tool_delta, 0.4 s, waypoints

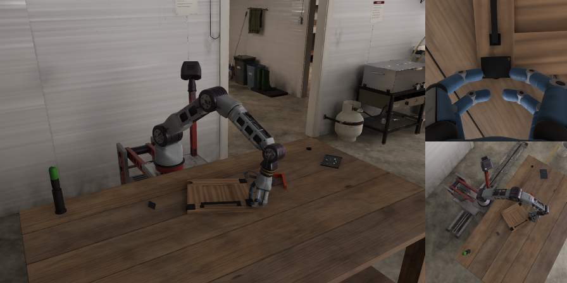R 182 858 1359, -28 96 -1, -5 0 100, 38, tips 18 -27 132, 18 28 131, -18 17 127, -18 -17 128. Base. Camera 881, 0 38 92, 100 0 0

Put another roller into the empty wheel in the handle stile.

R499499501500500500486t500507496i499488495m500500500r500500500 B500500500
